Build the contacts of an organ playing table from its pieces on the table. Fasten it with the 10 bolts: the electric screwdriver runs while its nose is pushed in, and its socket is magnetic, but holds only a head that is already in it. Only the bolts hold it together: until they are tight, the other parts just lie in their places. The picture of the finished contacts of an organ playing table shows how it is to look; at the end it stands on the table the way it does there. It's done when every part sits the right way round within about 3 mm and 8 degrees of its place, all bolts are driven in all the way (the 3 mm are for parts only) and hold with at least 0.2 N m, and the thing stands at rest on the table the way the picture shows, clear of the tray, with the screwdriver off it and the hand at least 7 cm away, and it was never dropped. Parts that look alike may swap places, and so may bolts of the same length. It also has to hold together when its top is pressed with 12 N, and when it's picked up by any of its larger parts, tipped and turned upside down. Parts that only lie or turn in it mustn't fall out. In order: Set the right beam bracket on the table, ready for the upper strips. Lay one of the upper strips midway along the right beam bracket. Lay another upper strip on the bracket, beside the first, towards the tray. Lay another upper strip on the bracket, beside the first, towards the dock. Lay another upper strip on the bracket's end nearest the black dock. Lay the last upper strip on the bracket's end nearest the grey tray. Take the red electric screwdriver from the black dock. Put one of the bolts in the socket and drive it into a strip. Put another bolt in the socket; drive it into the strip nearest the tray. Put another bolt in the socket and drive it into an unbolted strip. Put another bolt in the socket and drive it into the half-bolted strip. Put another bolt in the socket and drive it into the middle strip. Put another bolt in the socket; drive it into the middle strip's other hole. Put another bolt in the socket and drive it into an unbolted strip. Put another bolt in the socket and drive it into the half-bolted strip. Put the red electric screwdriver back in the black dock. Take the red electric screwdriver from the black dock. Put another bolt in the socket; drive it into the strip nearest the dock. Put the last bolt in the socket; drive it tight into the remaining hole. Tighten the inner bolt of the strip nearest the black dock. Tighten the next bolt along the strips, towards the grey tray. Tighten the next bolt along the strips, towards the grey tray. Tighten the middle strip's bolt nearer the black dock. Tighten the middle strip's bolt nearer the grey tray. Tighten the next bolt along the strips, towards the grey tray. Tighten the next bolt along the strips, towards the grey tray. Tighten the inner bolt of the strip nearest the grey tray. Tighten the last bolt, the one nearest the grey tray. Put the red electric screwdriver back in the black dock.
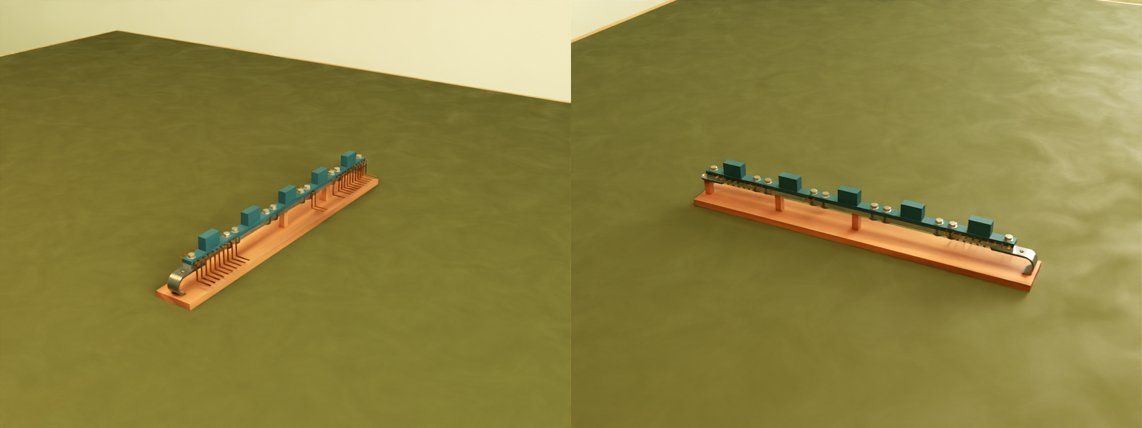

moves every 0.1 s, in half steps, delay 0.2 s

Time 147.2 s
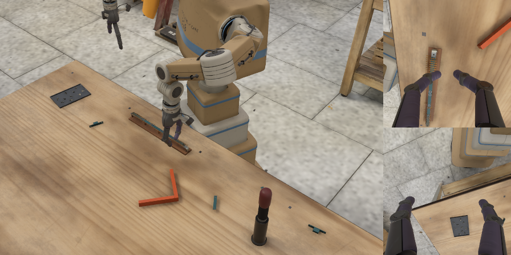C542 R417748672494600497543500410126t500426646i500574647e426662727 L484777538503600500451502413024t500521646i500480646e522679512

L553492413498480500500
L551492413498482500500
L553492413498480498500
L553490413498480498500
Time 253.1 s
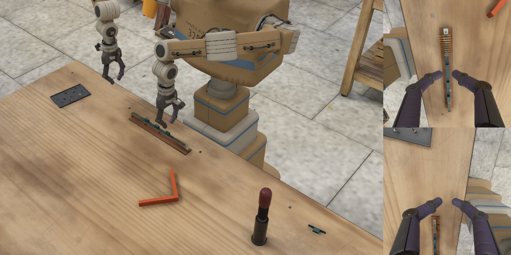C542 R426764624506600497567499574018t500482646i500517647e407674667 L479772556503600499434502425018t500518646i500483646e524677538

B500522499
hold
hold
hold
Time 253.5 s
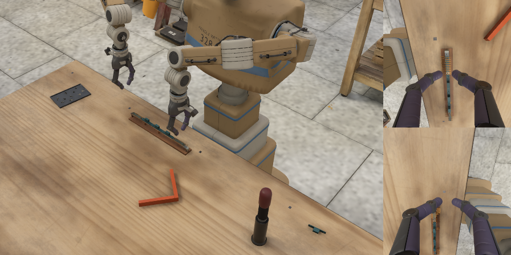C542 R436763615505600498567499574018t500482646i500517647e416674659 L489772548503600500433502425018t500518646i500483646e532677530

hold
hold
hold
hold
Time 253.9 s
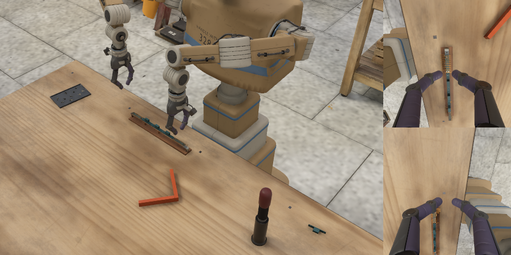C542 R435764616505600497567499574018t500482646i500517647e417674659 L488772548504600499433502425018t500518646i500483646e533677530

hold
hold
hold
hold
hold
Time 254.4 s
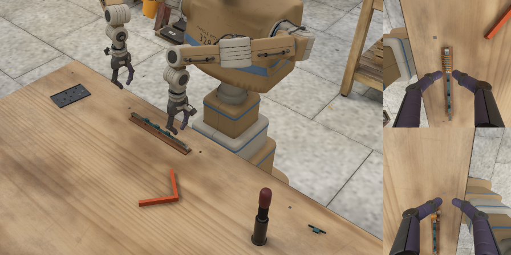C542 R435764616505600497567499574018t500482646i500517647e417674659 L488772548503600499433502425018t500518646i500483646e533677530

hold
L504498499t500503500i500497500
L514498491
L528498480
L549498461500498500500
L568498443500496500500
L578498432500496500500
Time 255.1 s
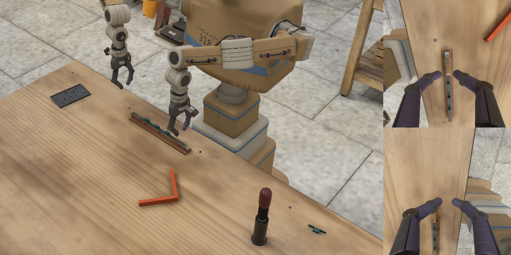C542 R435764616505600497567499574018t500482646i500517647e417674659 L490772546503600499433501425023t500520646i500481646e535677527

L585500429500496500500
L583500431500496500500
L585498429500496498500e582494454
L585500429500496498500
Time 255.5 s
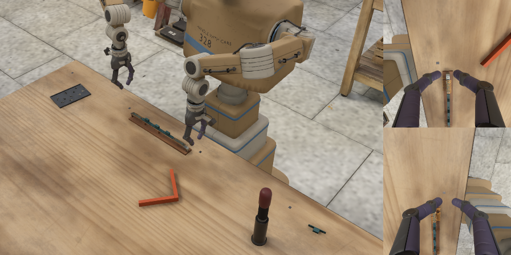C542 R435764616505600497567499574018t500482646i500517647e417674659 L505772533503600499436501424024t500521646i500480646e549676514

L585500427
L583500427500496500500
L585500429e587500477
L583498431500496498500
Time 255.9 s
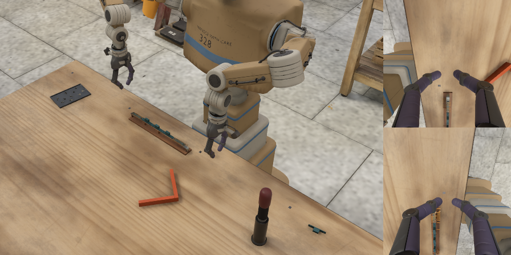C542 R435764616505600497567499574018t500482646i500517647e417674659 L522772518503600499438501422024t500521646i500480646e568675505

L583498431500496498500
L582500432500496500500
L582500432498496500500
L582500432498496498500
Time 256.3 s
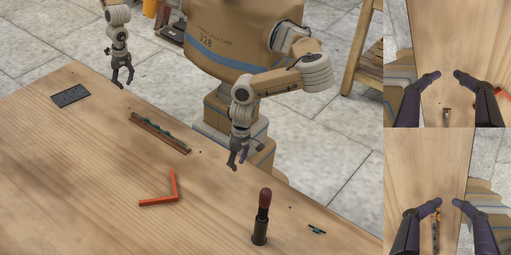C542 R435764615505600497567499574018t500482646i500517647e417674659 L540773503503600500440502420024t500521646i500480646e587676501

L581498430498496498500
L579498430500496500500
L581498430500496500500
L582498432498496498500
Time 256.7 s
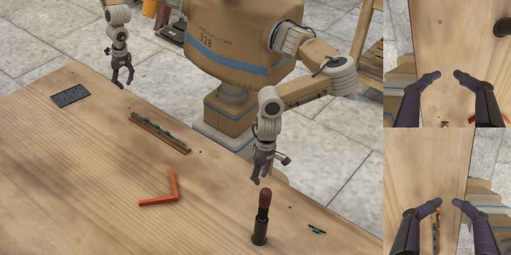C542 R435764615505600497567499574018t500482646i500517647e417674659 L557773488503600500442501419024t500521646i500480646e603679502

L582498433498496498500
L582498432498496498500
L582500432498496498500
L575506437498496498500e499520496
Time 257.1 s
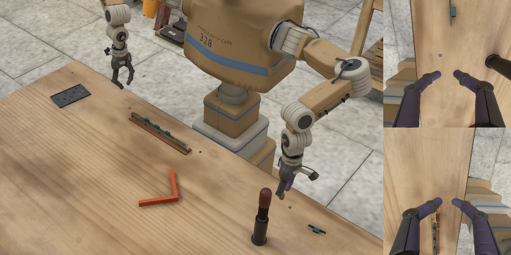C542 R435763615505600497567499574018t500482646i500517647e417674659 L574773473502600500444501417024t500521646i500480646e613682504

L566516443
L548530457498498498500
L533538471e481532490
L521534483
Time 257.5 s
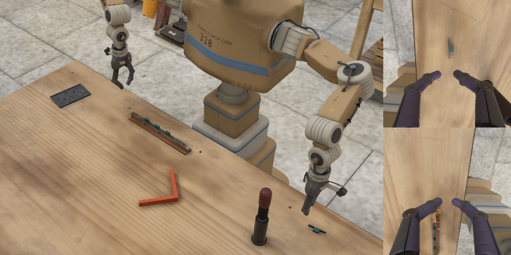C542 R435763615505600497567499574018t500482646i500517647e417674659 L590776460502600500447502416024t500521646i500480646e614686504

L514524491
L505510495
hold
hold
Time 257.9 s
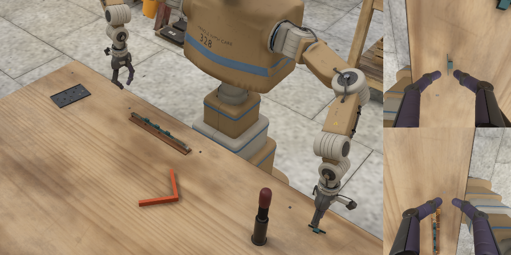C542 R435763615505600497567499574018t500482646i500517647e417674659 L596783455503600500447502415024t500521646i500480646e612691502

hold
hold
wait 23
L501502496
L503508483
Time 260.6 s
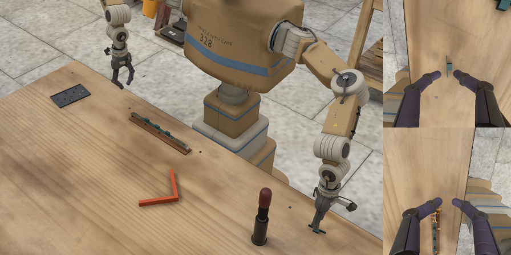C542 R435763615505600497567499574018t500482646i500517647e417674659 L596784454503600499447501415024t500521646i500480646e612691502

L506512472
L507514468e442536486
L504514479
L502512491
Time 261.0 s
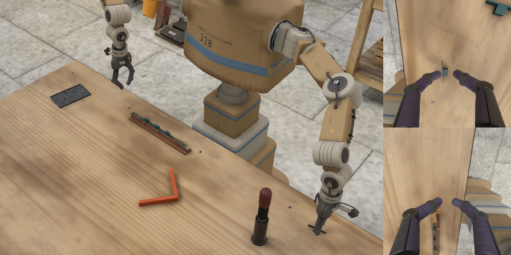C542 R435763615505600497567499574018t500482646i500517647e417674659 L597786449503600500447501415024t500521646i500480646e606693501

L504506501
L506504507
L504502511
L504502511
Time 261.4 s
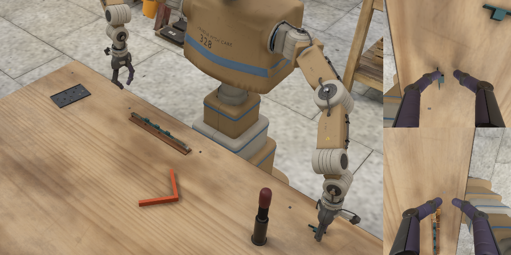C542 R435763615505600497567499574018t500482646i500517647e417674659 L597789447503600500447501415023t500521646i500481646e601698499

L507502515
L508500517
L513500522
L512498526
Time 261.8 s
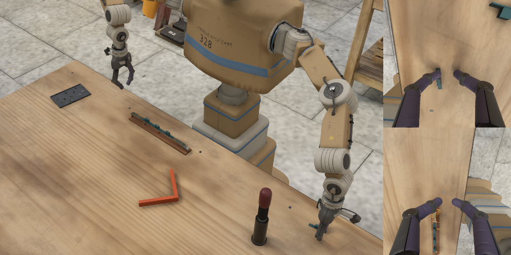C542 R435763615505600497567499574018t500482646i500517647e417675659 L599790449503600499447501415023t500521646i500481646e604698500

L501496524
L488496521
L483498518
L484496514
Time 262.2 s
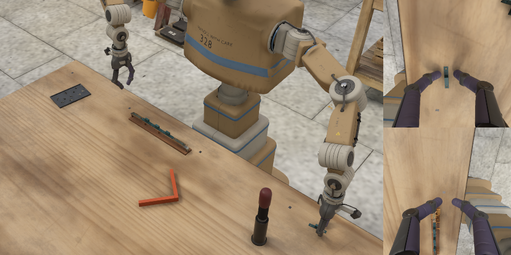C542 R435763615505600497567499574018t500482646i500517647e417675659 L600791453503600499447501415023t500521646i500481646e611697502

L492496510
L497496507
hold
hold
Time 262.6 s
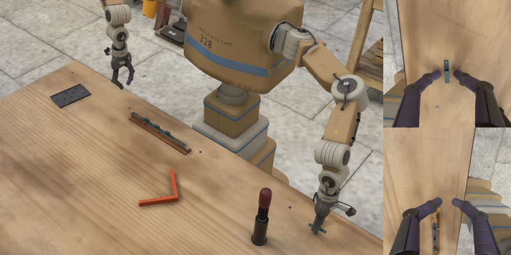C542 R435763615505600497567499574018t500482646i500517647e417675659 L597791455503600499447501415023t500521646i500481646e613696502

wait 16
Lt500497500i500503500
Lt500495500i500504500
Li500504500
Lt500495500i500504500
Lt500495500i500504500
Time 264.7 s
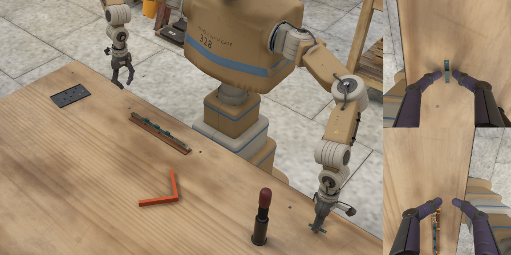C542 R435763615505600497567499574018t500482646i500517647e417675659 L597791455503600499447501415017t500517646i500483646e613696502

Li500504500
Lt500495500i500504500
Lt500495500i500504500
Lt500498500i500505500
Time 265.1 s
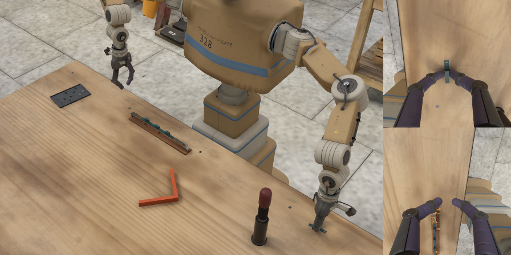C542 R435763615505600497567499574018t500482646i500517647e417675659 L597791455503600499447501415008t500512646i500487646e613696502

Lt500498499i500504499
Lt500495497i500509496
Lt500491496i500512494
hold
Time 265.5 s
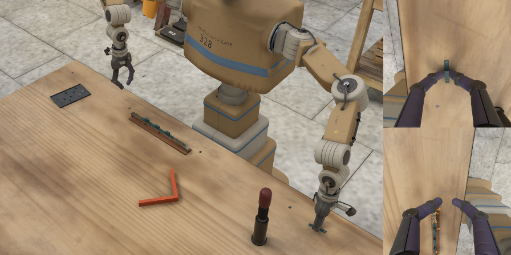C542 R435763615505600497567499574018t500482646i500517647e417675659 L597791455503600499447501415005t500510646i500489647e613696502

Lt500491496i500512495
hold
hold
hold
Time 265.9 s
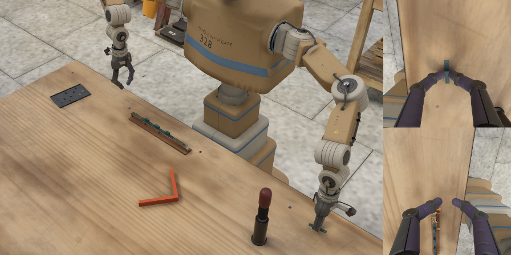C542 R435763615505600497567499574018t500482646i500517647e417675659 L597791455503600499447501415003t500509646i500490646e613696502

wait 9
L501494504
L501484504
L498472502
L497452503
L493440508
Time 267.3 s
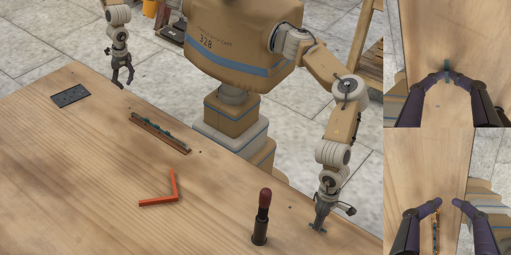C542 R435763615505600497567499574018t500482646i500517647e417675659 L597790455503600499447501415003t500509646i500490646e613696503

L482444520500502500500
L464458534
L445474549502502498500
L431486560502504498500
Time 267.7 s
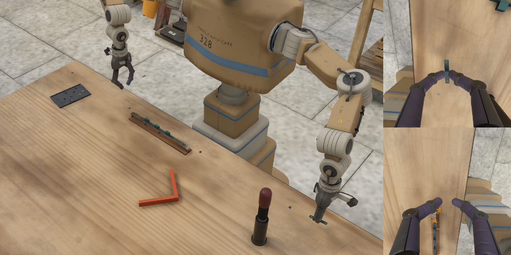C542 R435763615505600497567499574018t500482646i500517647e417675659 L595780456503600499447500416003t500509646i500490646e616692504

L424492567e489486496
L423494572502504500500
L421494572
L421496572502504502500e463484489
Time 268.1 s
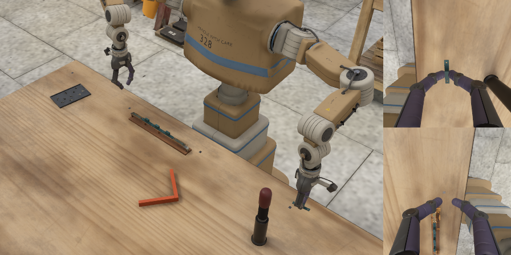C542 R435763615505600497567499574018t500482646i500517647e417674659 L582776468504600499445501417003t500509646i500490646e616689504

L419494572
L422494574502504502500
L419494572
L419494570502504500500e426482489
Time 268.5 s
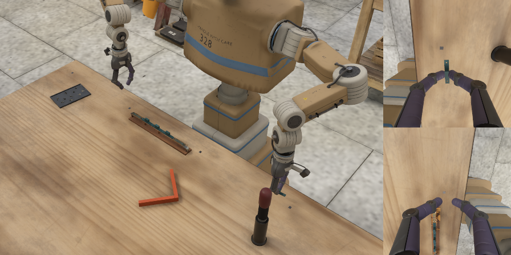C542 R435764615505600497567499574018t500482646i500517647e417674659 L566776482504600499443501418003t500509646i500490646e610686502

L419494570e417472493
L417492573502504500500
L421494572
L423496570502504502500e414492508
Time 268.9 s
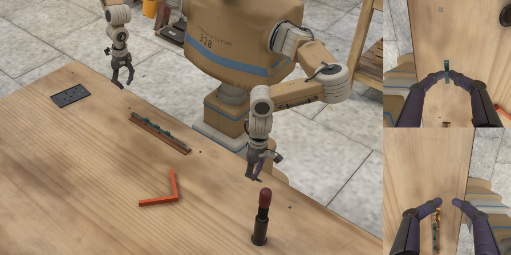C542 R435763615505600497567499574018t500482646i500517647e417674659 L549775496505600499441502419003t500509646i500490646e595683500

L423494570502504502500
L423494570502504500500
L423494570
L423496570502504500500
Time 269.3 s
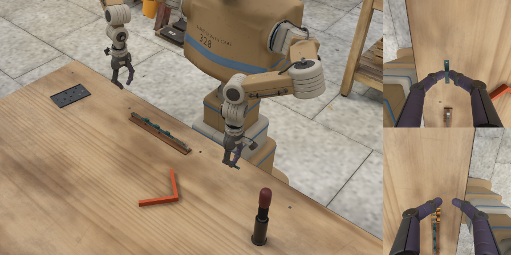C542 R435764615505600497567499574018t500482646i500517647e417674659 L532775511505600500439503421003t500509646i500490646e577680501

L421494570
L423496570500504502500
L423496570500504502500
L424496567e420500556
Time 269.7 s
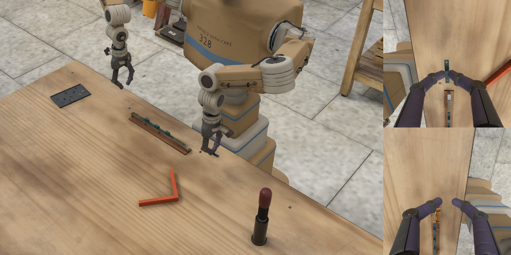C542 R435764616505600497567499574018t500482646i500517647e417674659 L515774525506600501437504423003t500509646i500490646e558681508

L429498562500502502500
L434502557500504502500
L452514543t500492497
L464520532
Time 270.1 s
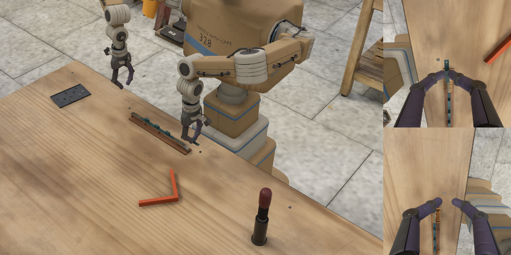C542 R435764616505600497567499574018t500482646i500517647e417674659 L498774539506600501435504424003t500509646i500490646e541681519

L478526521i500513494
L483526516
L490520510
L495512507
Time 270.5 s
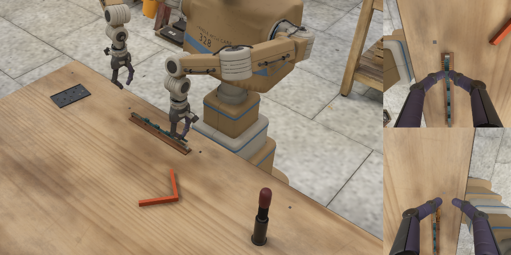C542 R435764616505600497567499574018t500482646i500517647e417674658 L490778546506600501434505425003t500509646i500490646e533685527

hold
hold
hold
L502498500
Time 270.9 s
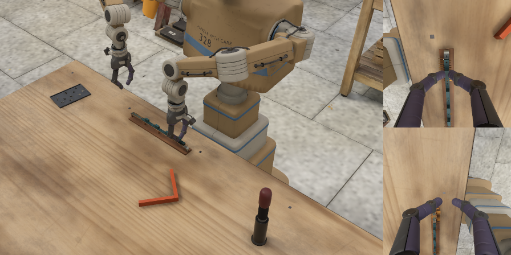C542 R435764616505600497567499574018t500482646i500517647e417674659 L488782548506600501434504425003t500509646i500490646e531687529

hold
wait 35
L505502503498500500500
L505506505496500499500
L505506503
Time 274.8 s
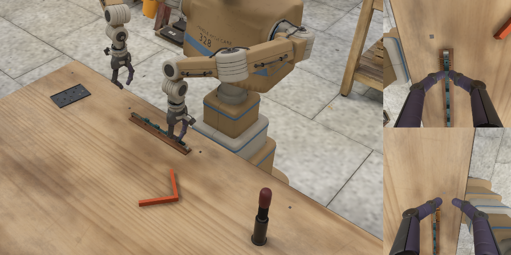C542 R435764616505600497567499574018t500482646i500517647e417674659 L487782548505600501434504425003t500509646i500490646e531687529

L504504501498500500500
hold
L504500501
L502500502i500512495
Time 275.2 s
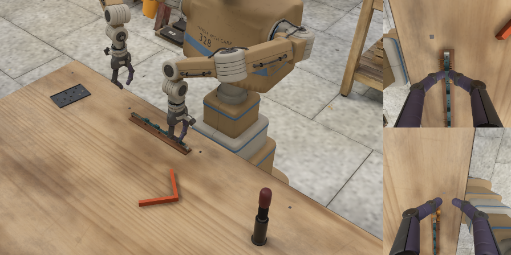C542 R435764616505600497567499574018t500482646i500517647e417674659 L488783548506600499434503425002t500509646i500490646e530688530

L502502502
L504498499
L504496499
hold
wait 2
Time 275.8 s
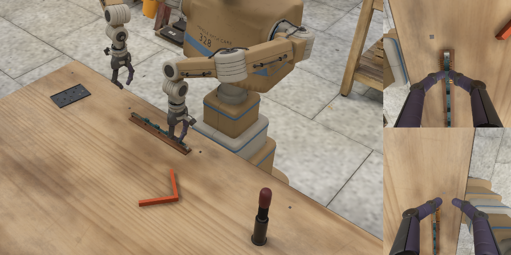C542 R435764616505600497567499574018t500482646i500517647e417674659 L488783548506600499434503425003t500509646i500490646e530688530

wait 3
L502496502
hold
hold
L502498502
L500498502
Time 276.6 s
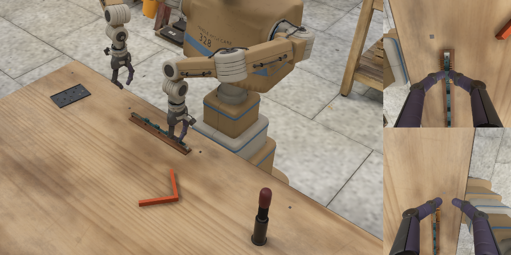C542 R435764616505600497567499574018t500482646i500517647e417674659 L488783549506600499434503425003t500509646i500490646e530688530

hold
L502500502
hold
hold
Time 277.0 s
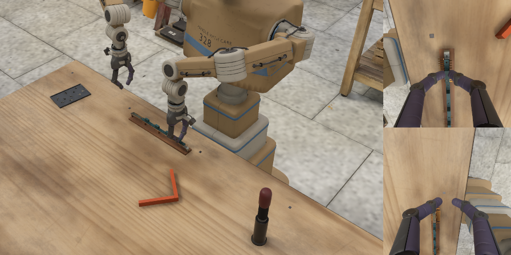C542 R435764616505600497567499574018t500482646i500517647e417674659 L488783549506600499434503425003t500509646i500490646e529688530

hold
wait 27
L502496500
L502496500500498500500
hold
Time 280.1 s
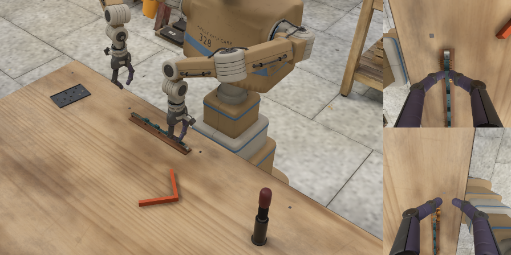C542 R435764616505600497567499574018t500482646i500517647e417674659 L488783549506600499434503425003t500509646i500490646e529688530

L504498499
hold
hold
hold
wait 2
